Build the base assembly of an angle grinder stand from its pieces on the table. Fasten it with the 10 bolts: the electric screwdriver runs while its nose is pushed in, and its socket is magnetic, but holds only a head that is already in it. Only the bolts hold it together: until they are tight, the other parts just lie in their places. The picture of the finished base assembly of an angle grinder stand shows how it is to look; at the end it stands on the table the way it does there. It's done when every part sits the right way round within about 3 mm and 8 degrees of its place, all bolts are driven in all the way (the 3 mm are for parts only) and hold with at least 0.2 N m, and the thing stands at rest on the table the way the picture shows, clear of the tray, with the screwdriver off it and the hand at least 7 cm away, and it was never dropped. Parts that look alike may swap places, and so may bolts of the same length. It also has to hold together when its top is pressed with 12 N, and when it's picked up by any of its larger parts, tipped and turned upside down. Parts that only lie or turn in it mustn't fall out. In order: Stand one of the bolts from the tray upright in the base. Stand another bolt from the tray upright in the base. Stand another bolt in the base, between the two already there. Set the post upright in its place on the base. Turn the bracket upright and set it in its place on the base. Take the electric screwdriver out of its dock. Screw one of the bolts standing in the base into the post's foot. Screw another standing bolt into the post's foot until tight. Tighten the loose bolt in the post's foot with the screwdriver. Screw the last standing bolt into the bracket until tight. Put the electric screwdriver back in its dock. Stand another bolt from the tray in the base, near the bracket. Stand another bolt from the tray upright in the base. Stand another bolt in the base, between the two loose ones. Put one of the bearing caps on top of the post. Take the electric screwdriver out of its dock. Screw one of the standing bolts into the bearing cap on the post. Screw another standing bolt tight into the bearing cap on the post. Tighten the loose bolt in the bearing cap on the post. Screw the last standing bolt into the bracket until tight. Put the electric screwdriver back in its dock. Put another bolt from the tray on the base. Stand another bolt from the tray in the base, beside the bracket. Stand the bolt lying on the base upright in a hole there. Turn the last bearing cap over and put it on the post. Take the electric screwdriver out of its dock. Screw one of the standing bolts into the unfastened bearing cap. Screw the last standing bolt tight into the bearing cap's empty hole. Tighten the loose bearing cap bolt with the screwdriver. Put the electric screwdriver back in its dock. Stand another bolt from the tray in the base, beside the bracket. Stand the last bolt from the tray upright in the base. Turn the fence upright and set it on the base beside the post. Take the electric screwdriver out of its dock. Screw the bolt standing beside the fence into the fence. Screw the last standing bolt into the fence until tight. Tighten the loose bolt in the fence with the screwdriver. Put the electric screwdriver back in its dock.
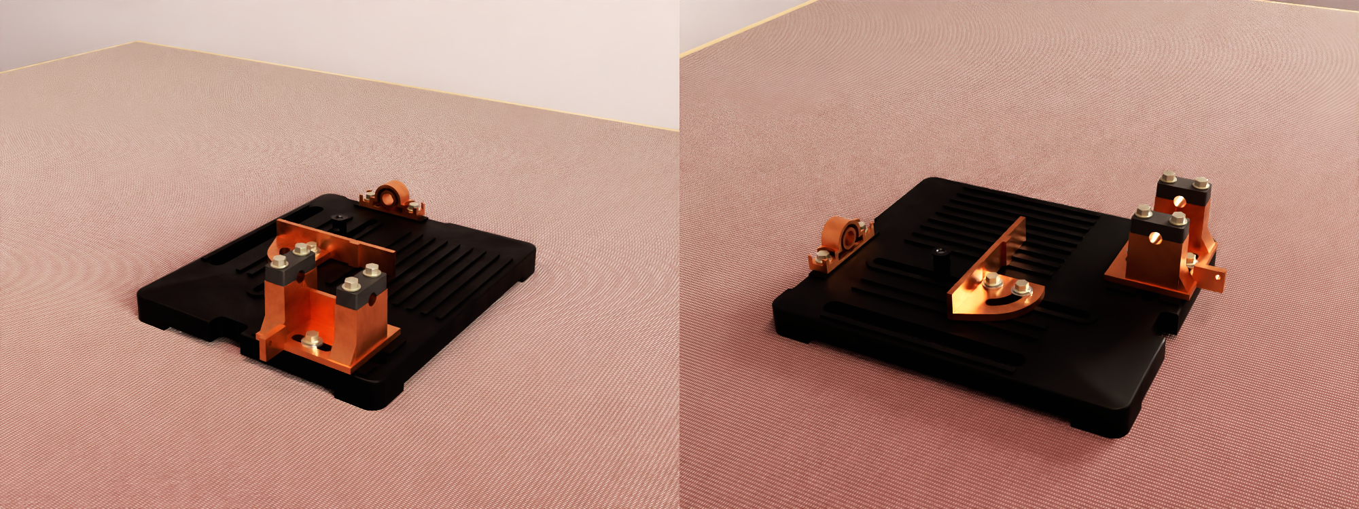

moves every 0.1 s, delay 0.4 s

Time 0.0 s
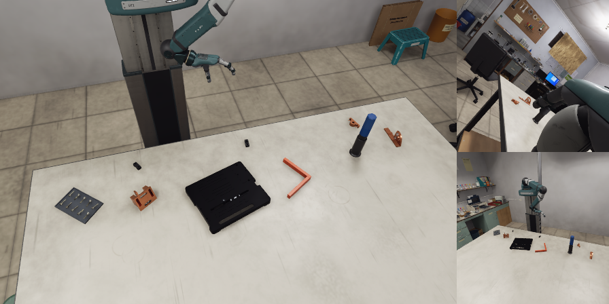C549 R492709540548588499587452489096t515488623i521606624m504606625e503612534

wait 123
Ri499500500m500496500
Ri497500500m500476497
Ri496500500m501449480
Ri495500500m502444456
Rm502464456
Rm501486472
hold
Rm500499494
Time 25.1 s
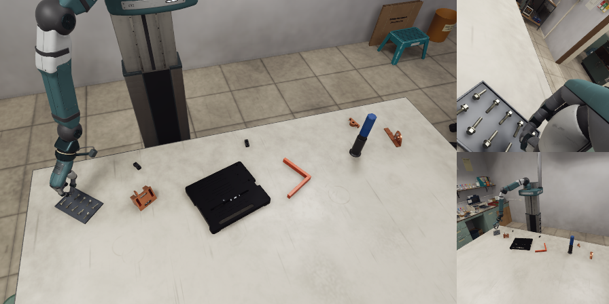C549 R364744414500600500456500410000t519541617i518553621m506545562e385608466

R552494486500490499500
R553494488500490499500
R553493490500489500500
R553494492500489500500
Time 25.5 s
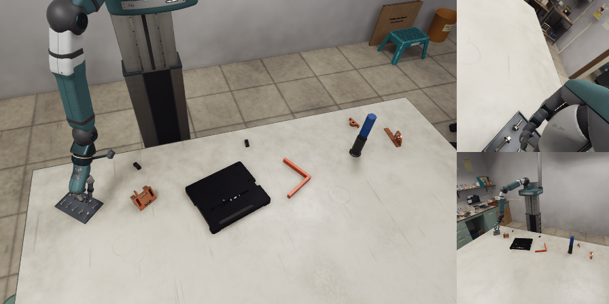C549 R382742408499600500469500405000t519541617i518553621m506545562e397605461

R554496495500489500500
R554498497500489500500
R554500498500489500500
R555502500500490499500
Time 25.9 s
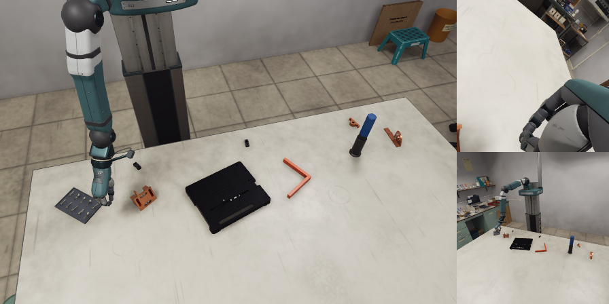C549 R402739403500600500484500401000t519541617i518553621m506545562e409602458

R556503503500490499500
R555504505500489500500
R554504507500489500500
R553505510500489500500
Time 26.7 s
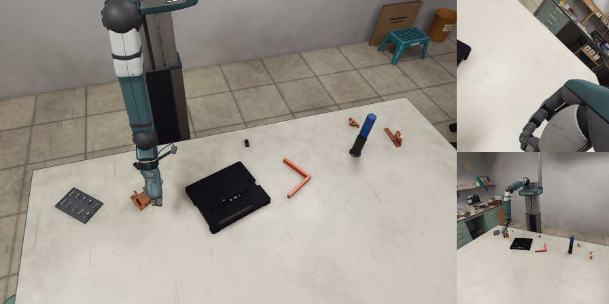C549 R448741404500600500517500401000t519541617i518553621m506545562e435604458

R550504519500490500500
R546504519500490499500
R539503517500492500500
R528502513500494500500
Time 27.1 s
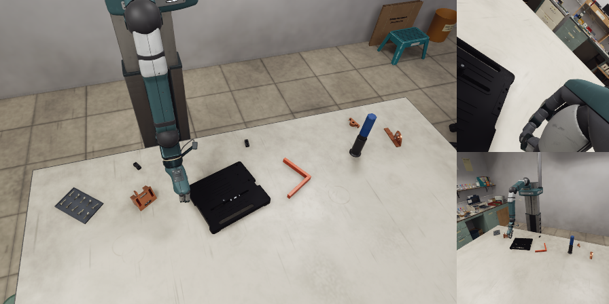C549 R469743410500600500532500405000t519541617i518553621m506545562e448606462

R518501509500496500500
R509501505
hold
hold
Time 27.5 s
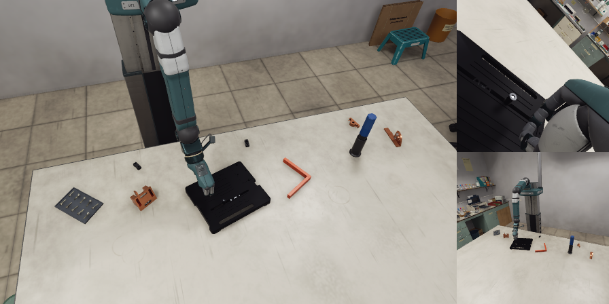C549 R484744416500600500542500409000t519541617i518553621m506545562e457608466

hold
hold
hold
hold
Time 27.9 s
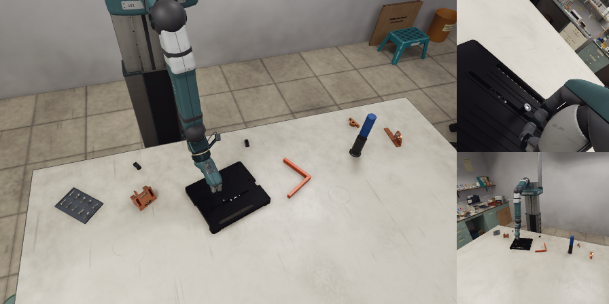C549 R487744418500600500545500411000t519541617i518553621m506545562e458608467

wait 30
Rt503499501i500502501m500499501
Rt499484508i498519506m500498503
Rt496460509i497537506m500498510
Rt495454505i497542503m500500508
Ri499530499m500501507
Rt499483498i500516497m500500504
hold
Rt500498500
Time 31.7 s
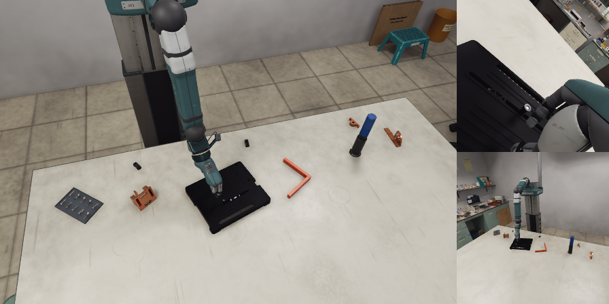C549 R487744418500600500545500411051t515502626i515592627m506544571e458608467

Rm500500501
hold
hold
hold
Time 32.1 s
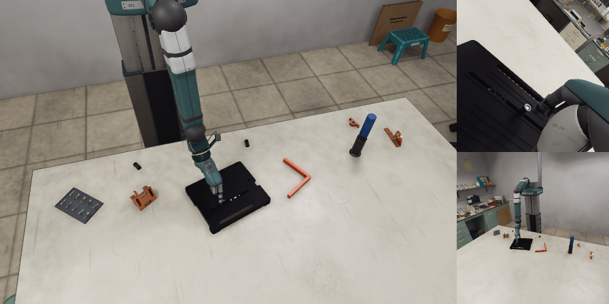C549 R487744418500600500545500411064t515492624i515599626m506543574e458608467

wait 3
Rt500501500i500502499
Rt500512500i500492499
hold
Rt500511497i500493499
Rt500508491i500492488
Rt501512483i501488482
Rt501510485i501490484
Rt501511489i501491491
Rt501511496i501490498
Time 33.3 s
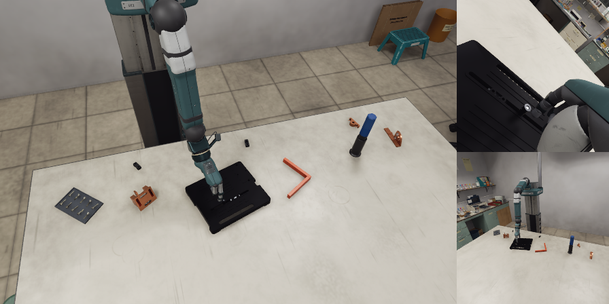C549 R487744418500600500545500411047t515505623i515590625m506543574e458608467

Rt501510499i501488500
Rt501510500i501489500
Ri500495500
Ri500497500
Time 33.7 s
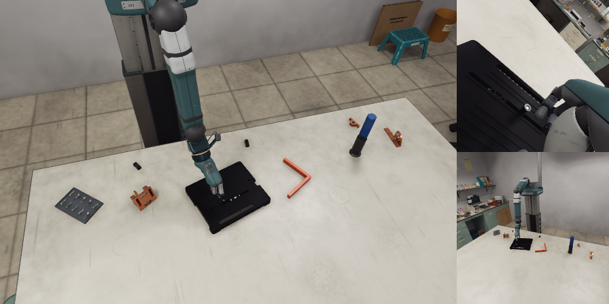C549 R487744418500600500545500411026t517518607i516575608m506543574e458608467

Rt500499500i500499500
Rt499499498i501493497m500500498
Rt501508495i503486493m500500497
Rt502517492i504482490m500500497
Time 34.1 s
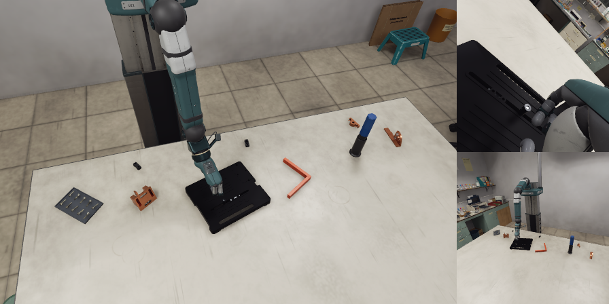C549 R487744418500600500545500411010t518529607i518564608m506543574e458608467

Rt501514494i502489494m500500497
Rt500495504i498511506m500500502
hold
Rt499493504i498511505m500500502
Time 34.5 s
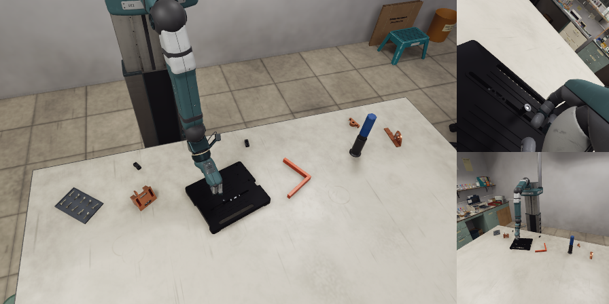C549 R487744418500600500545500411000t518536603i520551602m507543572e458608467

Rm500500502
hold
hold
hold
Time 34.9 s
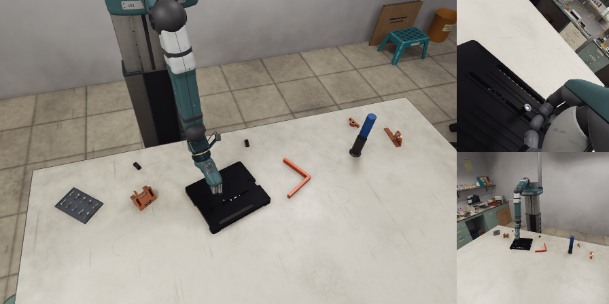C549 R487744418500600500545500411004t518533606i518560607m507543573e458608467

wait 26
R500499500
R500494499
R500487499t500499500
R500476499
R499467499
R499458499
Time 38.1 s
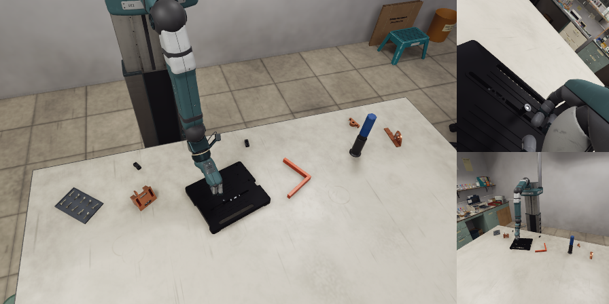C549 R487744418500600500545500411006t517532606i518563608m507543574e458607467

R499453500i500501500
R500450500
R500450500
R500450500
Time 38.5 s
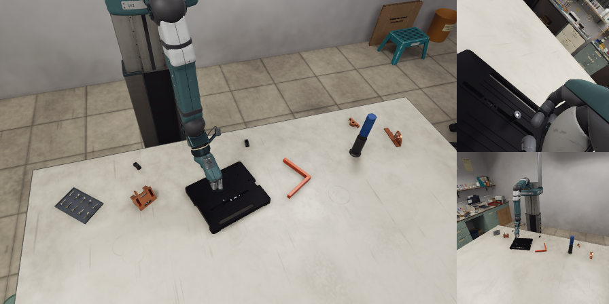C549 R487733418500600499545500410007t517531606i518563608m507543574e459594465

R500450499t500499500
R500451500
R500452500i500501500
R501452500
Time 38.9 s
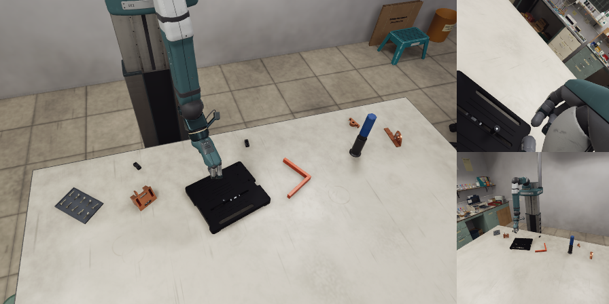C549 R487713418500600499545499410008t517531606i518563608m507543574e459574465

R501451500t500499500
R500450499
R499450499
R499451499
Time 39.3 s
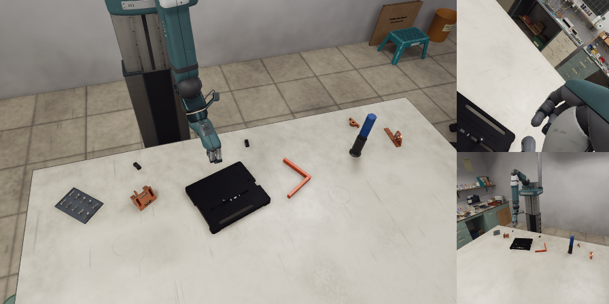C549 R487693418500600499545499410009t517530606i518564608m507543575e457555470

R500451500
R500456500
R500464500
R501474500
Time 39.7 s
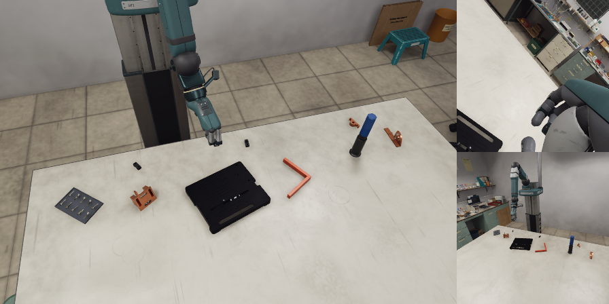C549 R487672417500600499544499410010t517529606i518564608m507543575e453539478

R501483500
R501492500
hold
hold
